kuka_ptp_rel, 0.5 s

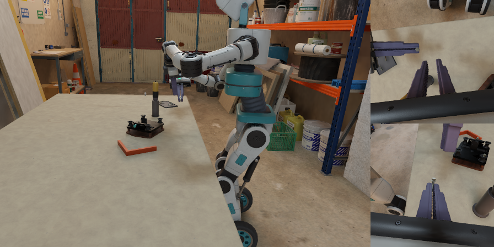R joints 22 20 -26 100 83 -87 126, 386 6 106, -18 83 -53, 98 12 -14, 4. L joints 72 44 -71 112 -87 82 -97, 404 90 167, -6 -38 -93, -32 88 -34, 19. Torso joints 357. Base. Camera 131 1553 491, 13 -94 -32, -99 -15 4

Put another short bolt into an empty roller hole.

R: PTP_REL {A1 -0.13, A2 -0.02, A3 -0.04, A4 -0.18, A5 -0.07, A6 0.11, A7 -0.28}
R: GRIP(0.0)
L: PTP_REL {A1 -2.17, A2 -4.92, A3 -2.11, A4 1.52, A5 -3.91, A6 -4.89, A7 -2.87}
SET_torso({t1 1.8})
